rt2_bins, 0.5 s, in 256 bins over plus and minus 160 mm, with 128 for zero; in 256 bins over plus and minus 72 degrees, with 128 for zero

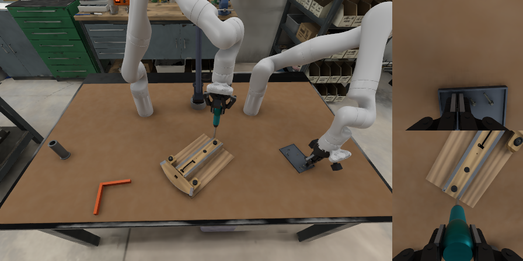R 312 74 250, -1 0 -100, -24 -97 1, 34. L 456 525 28, 0 0 -100, 31 -95 0, 2. Camera 879 -33 772, -65 1 -76, 2 100 0

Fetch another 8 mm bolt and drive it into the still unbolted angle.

0 122 128 135 128 124 128 255 121 107 152 123 137 130 255
